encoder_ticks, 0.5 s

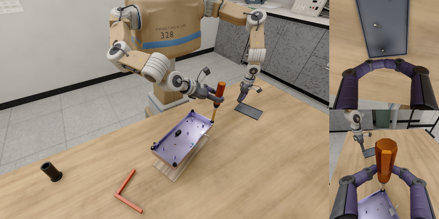R joints 75 24 -56 53 -67 23 126, 549 -80 303, 15 87 -48, 99 -17 0, 22, tips 0 -19 145, 0 19 146. L joints 87 23 -128 71 -51 8 -113, 441 285 39, 0 0 -100, 26 -97 0, 0, tips 0 5 130, 0 -4 130. Torso joints 549. Base. Camera 911 -528 717, -65 35 -68, 49 87 -2
2897,2319,1412,2650,1284,2305,3478,22,0,-19,145,0,19,146,3034,2311,594,2859,1469,2137,767,0,0,5,130,0,-4,130,549,0,0,2048

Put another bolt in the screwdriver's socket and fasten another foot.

2899,2320,1414,2655,1280,2303,3483,7,0,8,132,0,-20,124,3035,2312,594,2862,1469,2136,768,0,0,3,128,0,-1,128,549,0,0,2048
